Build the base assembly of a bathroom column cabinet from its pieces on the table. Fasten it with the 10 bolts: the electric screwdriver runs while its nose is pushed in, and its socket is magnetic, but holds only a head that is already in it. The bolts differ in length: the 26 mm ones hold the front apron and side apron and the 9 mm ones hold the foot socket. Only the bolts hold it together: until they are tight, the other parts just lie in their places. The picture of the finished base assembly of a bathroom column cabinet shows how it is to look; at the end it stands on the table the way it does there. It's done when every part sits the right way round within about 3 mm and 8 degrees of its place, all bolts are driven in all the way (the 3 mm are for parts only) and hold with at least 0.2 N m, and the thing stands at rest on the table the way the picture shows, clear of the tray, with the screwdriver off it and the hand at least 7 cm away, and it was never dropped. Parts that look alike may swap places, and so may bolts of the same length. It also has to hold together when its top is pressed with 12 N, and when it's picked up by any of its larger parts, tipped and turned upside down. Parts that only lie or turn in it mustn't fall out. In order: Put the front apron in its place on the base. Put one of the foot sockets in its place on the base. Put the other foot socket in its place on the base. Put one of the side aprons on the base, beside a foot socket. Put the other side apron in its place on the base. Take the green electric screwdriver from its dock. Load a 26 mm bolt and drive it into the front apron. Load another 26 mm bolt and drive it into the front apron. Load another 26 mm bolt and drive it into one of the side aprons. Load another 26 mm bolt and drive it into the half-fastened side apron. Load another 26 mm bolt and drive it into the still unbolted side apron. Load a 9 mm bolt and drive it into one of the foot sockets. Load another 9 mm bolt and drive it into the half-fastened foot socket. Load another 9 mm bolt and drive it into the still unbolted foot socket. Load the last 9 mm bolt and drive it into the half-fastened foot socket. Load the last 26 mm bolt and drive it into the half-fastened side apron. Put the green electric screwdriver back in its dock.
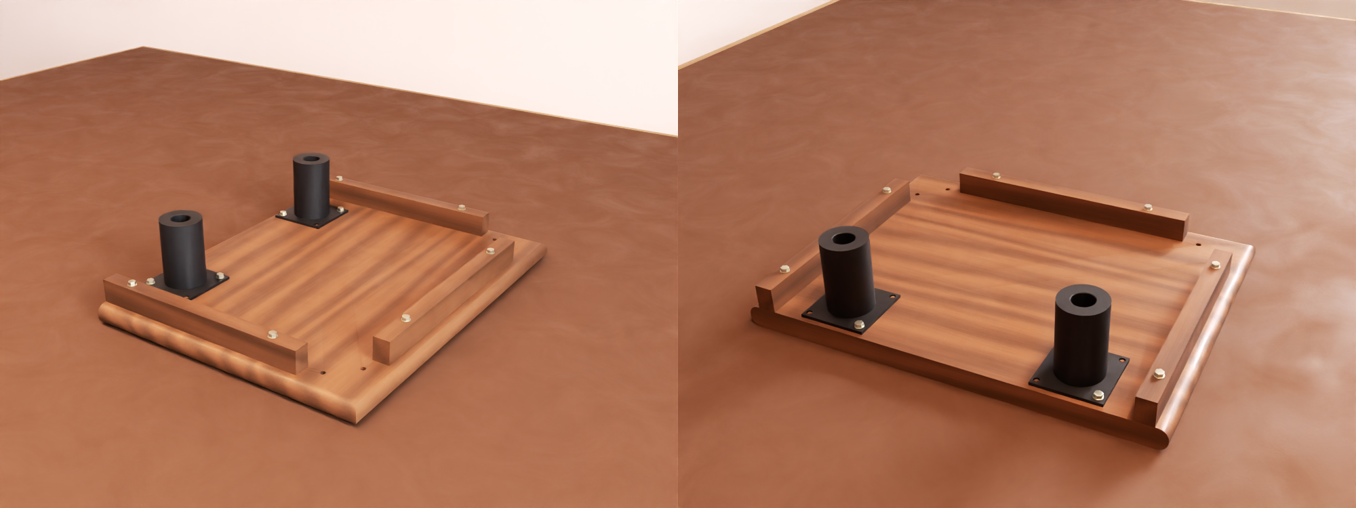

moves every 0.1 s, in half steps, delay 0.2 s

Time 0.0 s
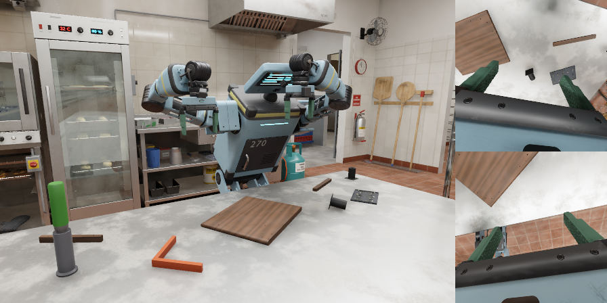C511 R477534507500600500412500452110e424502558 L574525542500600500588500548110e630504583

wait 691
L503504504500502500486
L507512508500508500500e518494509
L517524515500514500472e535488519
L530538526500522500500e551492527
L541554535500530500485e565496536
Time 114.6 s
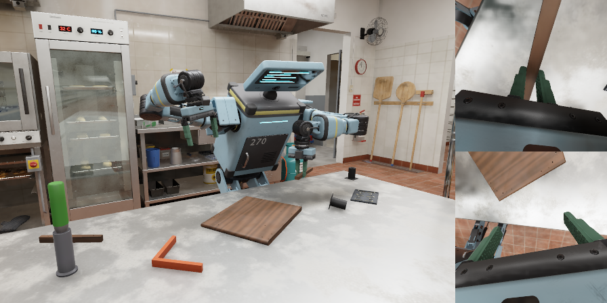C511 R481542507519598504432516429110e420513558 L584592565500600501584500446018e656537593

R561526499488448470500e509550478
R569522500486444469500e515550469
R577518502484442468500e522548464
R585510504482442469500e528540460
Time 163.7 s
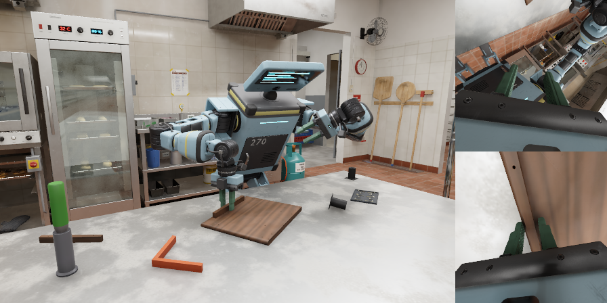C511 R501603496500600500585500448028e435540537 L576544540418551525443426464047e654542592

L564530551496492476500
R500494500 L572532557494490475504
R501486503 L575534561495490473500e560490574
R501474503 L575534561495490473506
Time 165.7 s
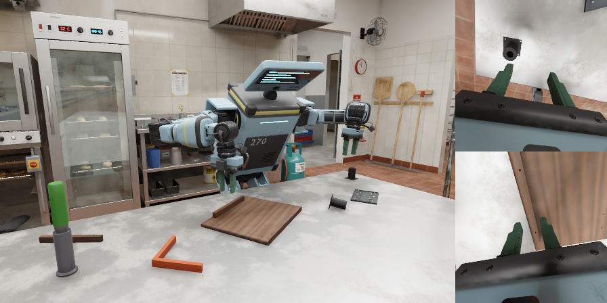C511 R501586496500600500585500447032e435536536 L653575601492600500418493443062e685533673

L513520511
L503514504501500498500
hold
L501502498
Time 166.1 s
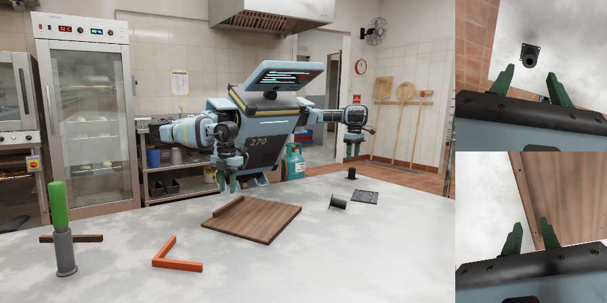C511 R501586496500600500585500447032e435536536 L659581607500600500420500440058e683533680

hold
hold
hold
hold
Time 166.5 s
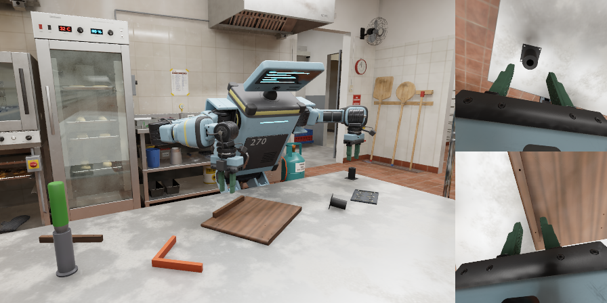C511 R501586496500600500585500447032e435536536 L660582607500600500420500440058e683533680

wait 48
L500508500
L500516500
L501526503
L501534503
L501540503
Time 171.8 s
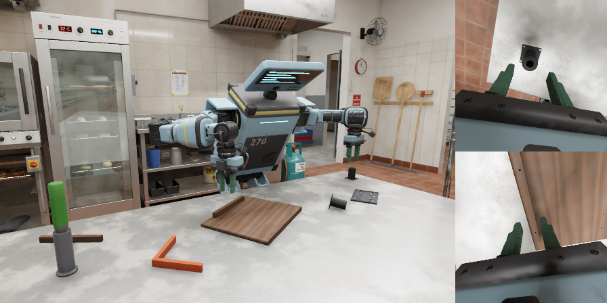C511 R501586496500600500585500447032e435536536 L660584606500600500420500440058e683533680

L500542500
L500538500498498499500
L500534500
L500530500500500500500
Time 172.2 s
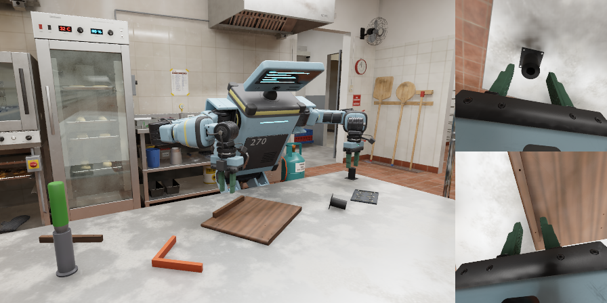C511 R501586496500600500585500447032e435536536 L660593607500600500420500440058e683535681

L500526500
L501518503
L502512501
hold
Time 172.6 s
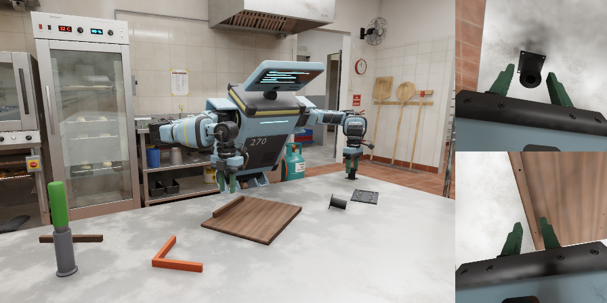C511 R501586496500600500585500447032e435536536 L660599607500600500420500440058e682536680

L500502500
L500500500500500500460
L500500500500500500460
L500500500500500500460
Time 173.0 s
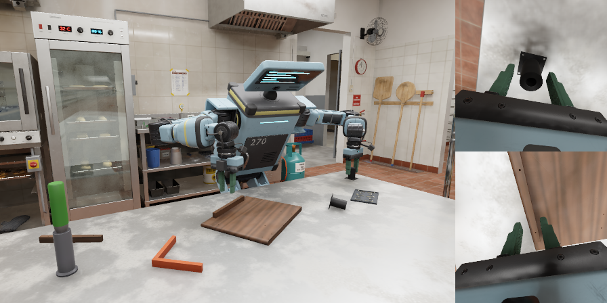C511 R501586496500600500585500447032e435536536 L660601607500600500420500440058e682536681

L500500500500500500460
hold
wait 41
L500496500
L500488500
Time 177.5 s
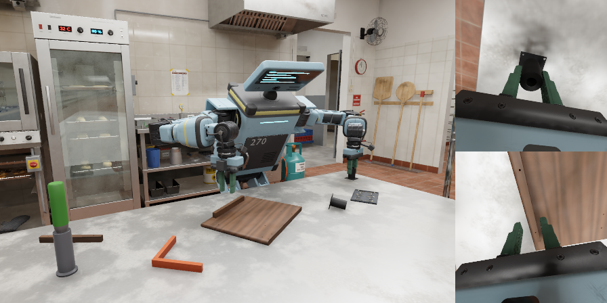C511 R501586496500600500585500447032e435536536 L660601607500600500420500440033e682536681

L500474500
L500460500
L499450502
L499448502
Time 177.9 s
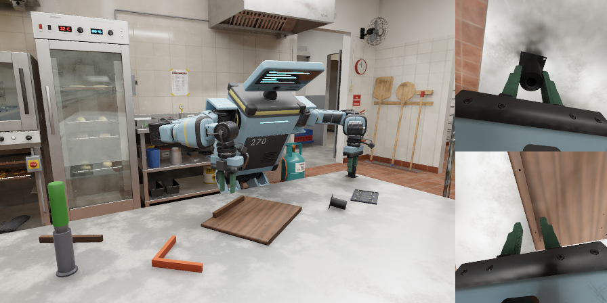C511 R501586496500600500585500447032e435536536 L660597607500600500420500440033e682536681

L500458500
L500470500
L500484500
hold
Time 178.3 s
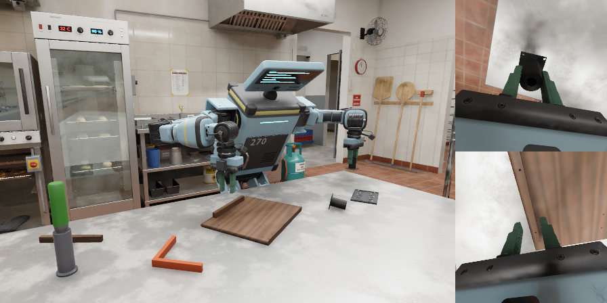C511 R501586496500600500585500447032e435536536 L660587607500600500420500440033e682534681

hold
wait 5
B501497500
B501492500
B502487500
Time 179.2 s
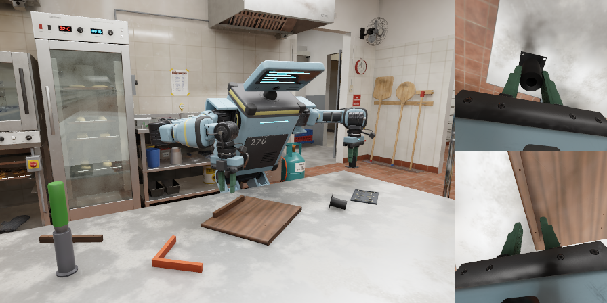C511 R501586496500600500585500447032e435536536 L660585607500600500420500440033e682533681

B503483500
B504479500
B505474500
B505471500
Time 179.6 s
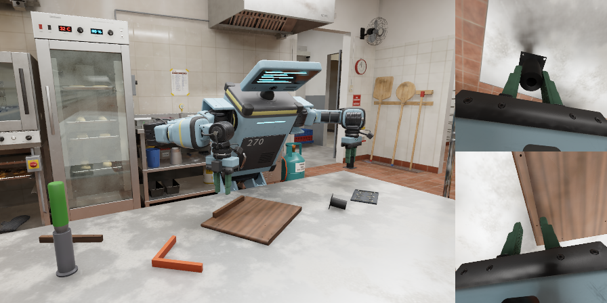C511 R496586492500600500585500447032e431536533 L655585604500600500420500440033e678533678

B505468500
B506466499
B507464499
B507463500
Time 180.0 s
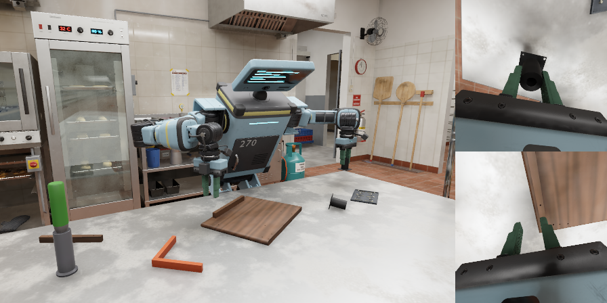C511 R485586484500600500585500447032e421536525 L645585595500600500420500440033e669533670

B506463500
B506464500
B506465500
B506467500
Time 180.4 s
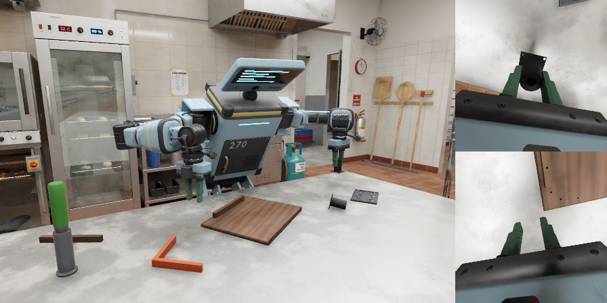C511 R472586474500600500585500447032e408536515 L632585585500600500420500440033e656533660

B506469500
B505472500
B504475499
B503479499
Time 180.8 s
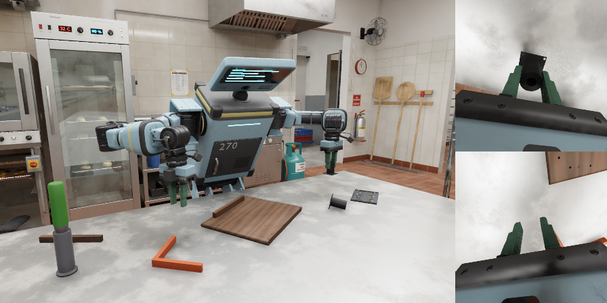C511 R461586465500600500585500447032e396536506 L620585576500600500420500440033e644533651

B503484500
B502489500
B501494500
R502498501
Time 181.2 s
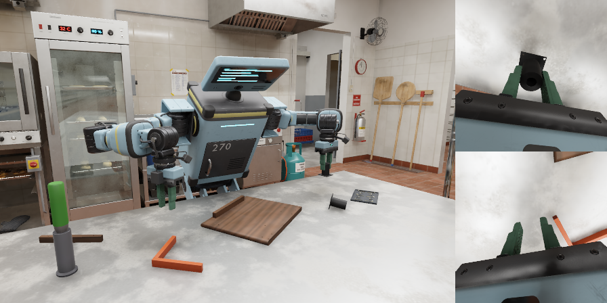C511 R454586460500600500585500447032e389536500 L613585570500600500420500440033e637533645

hold
hold
hold
hold
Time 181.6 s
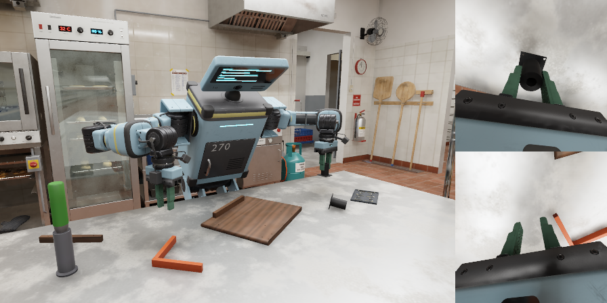C511 R454586459500600500585500447032e388536499 L613585570500600500420500440033e635533644

hold
hold
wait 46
L493498492
L485496481500498500500
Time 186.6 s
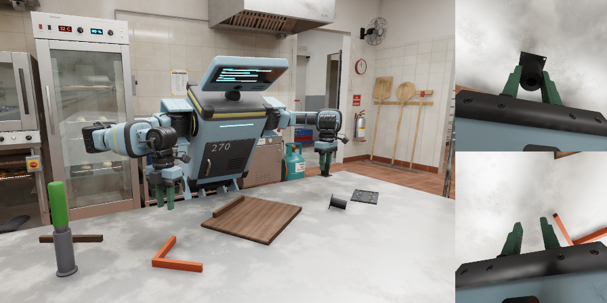C511 R453586459500600500585500447032e388536499 L613585570500600500420500440033e635533644

L470494465500494500500
L458492450500492500500
L447490436500492500500
L440490426500490500500
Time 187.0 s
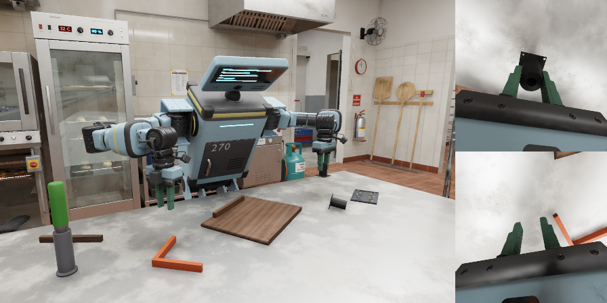C511 R453586459500600500585500447032e388536499 L608584564500600500422500438033e637536638

L434492421500490500500
L430492419500490500500e488518378
L430494419500490500500
L432492420500490500500e474492389
